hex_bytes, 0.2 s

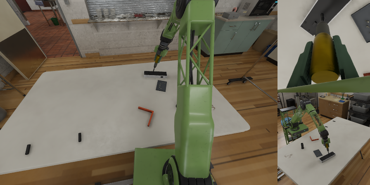R 174 558 911, -22 98 3, 76 19 -63, 34. Base. Head 2 48. Camera 747, 0 74 67, 100 0 0

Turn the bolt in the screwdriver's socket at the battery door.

80E8537FD8777F77F4FFD800800800800800
